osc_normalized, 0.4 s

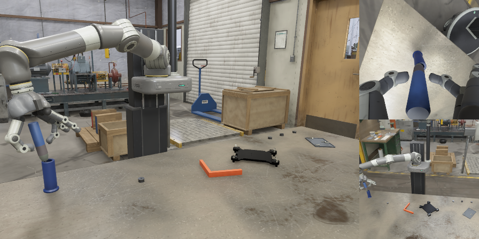R 449 -589 156, 4 17 -98, -52 85 12, 44, tips 0 -35 157, 30 125 157, 0 32 160, -30 124 157. Base. Camera 1361 -598 426, -85 48 -22, 49 87 0

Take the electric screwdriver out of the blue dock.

[0.005, 0.019, -0.102, 0.000, 0.000, 0.000, 0.42, 0.000, 0.000, 0.000, 0.000, 0.000, 0.000, 0.000, 0.000, 0.000, 0.000, 0.000, 0.000, 0.000, 0.000, 0.000]
